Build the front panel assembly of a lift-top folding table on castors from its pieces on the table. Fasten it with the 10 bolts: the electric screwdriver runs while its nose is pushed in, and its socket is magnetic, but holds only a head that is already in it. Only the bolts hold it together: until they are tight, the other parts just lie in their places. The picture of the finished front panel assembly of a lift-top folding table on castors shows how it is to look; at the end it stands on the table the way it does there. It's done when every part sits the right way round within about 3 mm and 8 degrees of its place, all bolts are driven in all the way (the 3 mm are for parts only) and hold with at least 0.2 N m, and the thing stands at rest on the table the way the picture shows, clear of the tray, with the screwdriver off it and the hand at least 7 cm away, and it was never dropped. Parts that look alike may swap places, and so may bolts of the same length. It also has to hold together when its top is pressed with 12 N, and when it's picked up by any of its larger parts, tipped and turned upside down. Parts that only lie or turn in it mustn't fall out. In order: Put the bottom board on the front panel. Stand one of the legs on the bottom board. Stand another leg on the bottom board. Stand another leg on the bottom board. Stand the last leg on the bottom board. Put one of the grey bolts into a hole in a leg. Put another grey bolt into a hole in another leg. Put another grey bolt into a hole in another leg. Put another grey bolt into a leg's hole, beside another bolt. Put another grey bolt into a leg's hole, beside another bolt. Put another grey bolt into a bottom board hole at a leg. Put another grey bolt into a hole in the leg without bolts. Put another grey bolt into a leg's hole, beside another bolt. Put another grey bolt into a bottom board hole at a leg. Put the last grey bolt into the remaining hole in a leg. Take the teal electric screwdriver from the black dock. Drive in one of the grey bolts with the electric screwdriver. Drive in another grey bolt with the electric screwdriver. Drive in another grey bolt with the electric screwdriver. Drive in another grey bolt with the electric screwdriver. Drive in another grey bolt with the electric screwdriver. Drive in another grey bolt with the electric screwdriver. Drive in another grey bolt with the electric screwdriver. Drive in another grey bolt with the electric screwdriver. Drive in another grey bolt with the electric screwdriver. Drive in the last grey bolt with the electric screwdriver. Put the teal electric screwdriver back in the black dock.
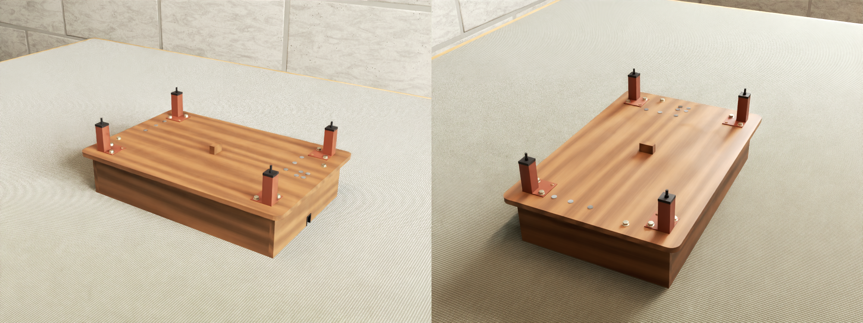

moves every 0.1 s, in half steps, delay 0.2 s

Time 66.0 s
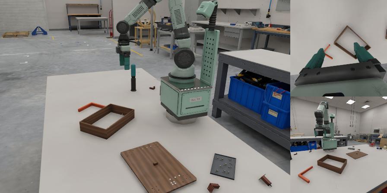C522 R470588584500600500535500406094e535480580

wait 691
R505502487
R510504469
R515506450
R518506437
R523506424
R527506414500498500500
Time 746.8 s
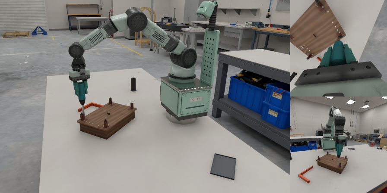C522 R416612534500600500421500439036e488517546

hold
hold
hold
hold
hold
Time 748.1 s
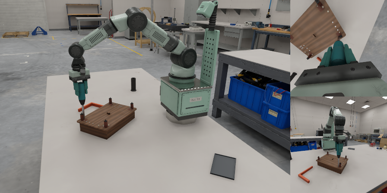C522 R416612534500600500421500439036e488517546

hold
hold
hold
hold
hold
hold
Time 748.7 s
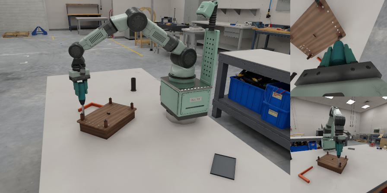C522 R416612534500600500421500439036e488517546

hold
hold
hold
hold
hold
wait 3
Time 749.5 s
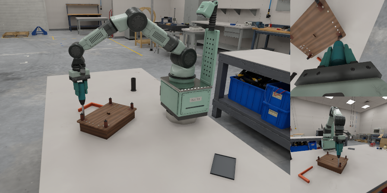C522 R416612534500600500421500439036e488517546

hold
hold
hold
hold
hold
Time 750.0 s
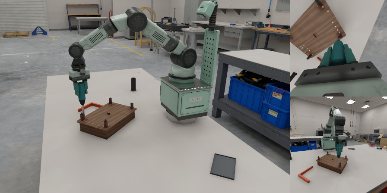C522 R416612534500600500421500439036e488517546

hold
hold
hold
hold
hold
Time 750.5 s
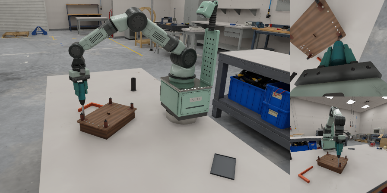C522 R416612534500600500421500439036e488517546

hold
hold
hold
hold
hold
hold
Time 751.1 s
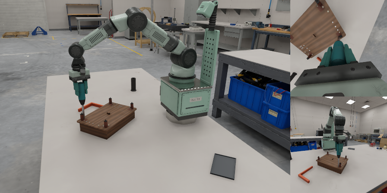C522 R416612534500600500421500439036e488517546

hold
hold
hold
hold
hold
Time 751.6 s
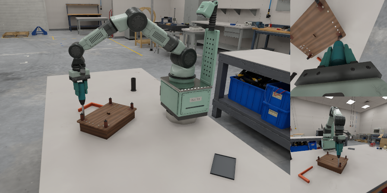C522 R416612534500600500421500439036e488517546

hold
hold
hold
hold
hold
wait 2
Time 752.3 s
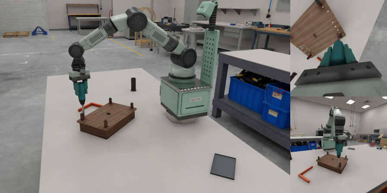C522 R416612534500600500421500439036e488517546

hold
hold
hold
hold
hold
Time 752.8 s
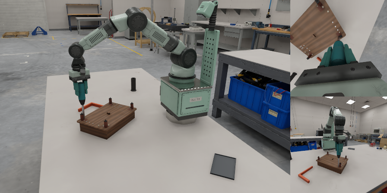C522 R416612534500600500421500439036e488517546

hold
hold
hold
hold
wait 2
R502506499501500502500
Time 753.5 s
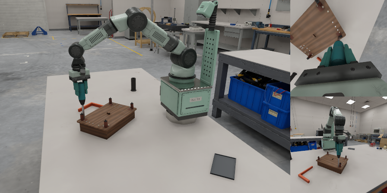C522 R416612534500600500421500439036e488517546

R505502498502500505500
R515500494506500513500
R527504488510500522500
R537506484514500531500
R540508482515500533500
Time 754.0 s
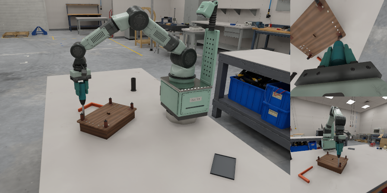C522 R418611533494600503421497439036e494512543

R539510480514502531500
R535514485512500527500
R533508485510500522500
R531484491
R530462489498500495500
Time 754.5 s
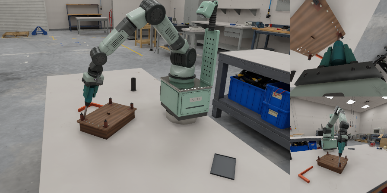C522 R429614528465592516424482438037e513507527

R521448482493500484500
R514450472489498474500
R510460467487498471500
R511474467487500471500
R514486468487500471500
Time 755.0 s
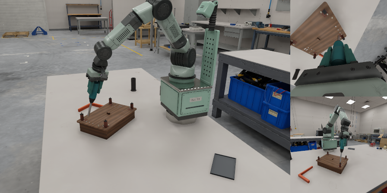C522 R435603523477597511422488438036e513502535

R515492469487500475500
R516496471490502483500
R515498476495502489500
R512504484498500495500
R509510490
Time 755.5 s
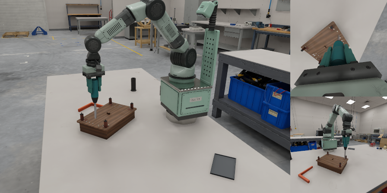C522 R439601515498600501420499439037e508504538

hold
hold
hold
hold
hold
hold
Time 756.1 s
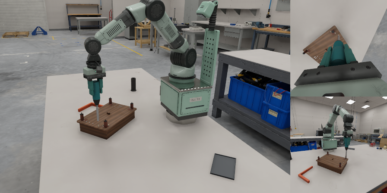C522 R440603513500600500421500439037e507504537

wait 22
R501504502
R499508503
R499510503
R499508503
R501508502
R500508500
R500510500
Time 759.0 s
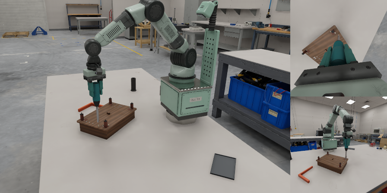C522 R440605514500600500421500439037e506505537

R500510500
R500508500
R500508500
R500508500
R500508500
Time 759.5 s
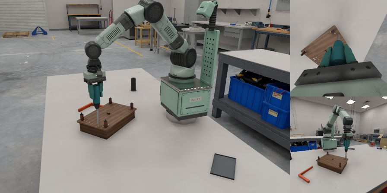C522 R440608513499600500421500439037e505506536

R500506500
R500506500
R500506500
R501508502
R501508502
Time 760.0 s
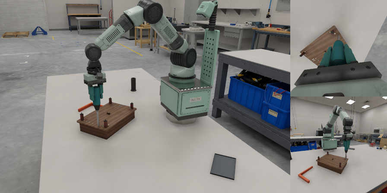C522 R440610513500600500421500439037e505507536

hold
hold
hold
R500506500500500500500
hold
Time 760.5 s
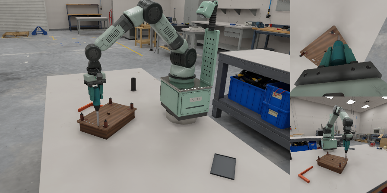C522 R440611513500600500421500439037e505507536

R500506500
hold
hold
R501506502
hold
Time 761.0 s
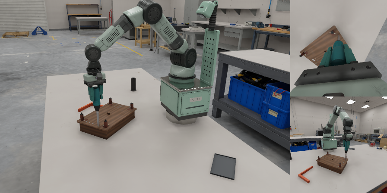C522 R440611513500600500421500439037e504507536

R500506500
hold
hold
hold
R503508501
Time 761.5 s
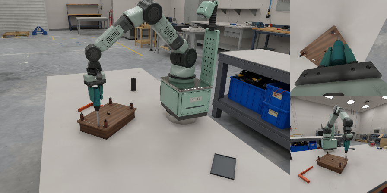C522 R440611513500600500421500439037e504508536

hold
hold
R500506500
hold
hold
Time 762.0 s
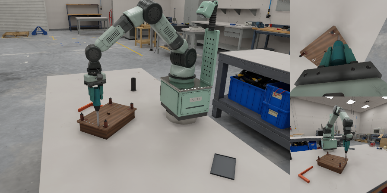C522 R440611513500600500421500439037e504507536

hold
hold
R500508500
hold
hold
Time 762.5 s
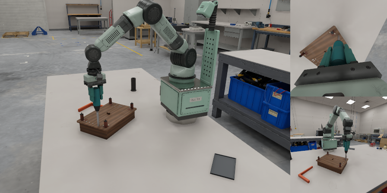C522 R440611513500600500421500439037e504508535

hold
hold
hold
hold
R501508502
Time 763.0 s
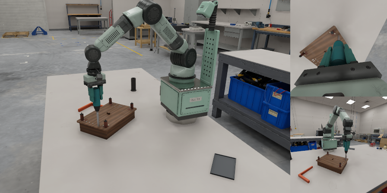C522 R440612513500600500421500439037e504508535

hold
hold
hold
hold
hold
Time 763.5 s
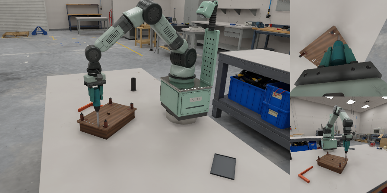C522 R440612513500600500421500439037e504508536

hold
hold
R500508500
hold
hold
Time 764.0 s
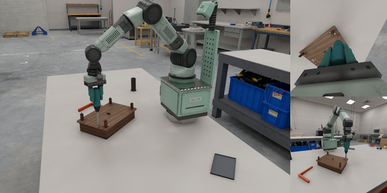C522 R440612513500600500421500439037e504508535

hold
hold
hold
hold
R501508502
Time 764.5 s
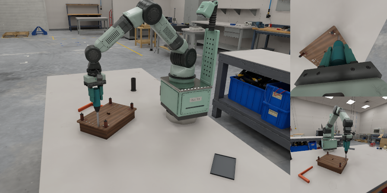C522 R440612513500600500421500439037e504508535

hold
hold
Re491502509
hold
hold
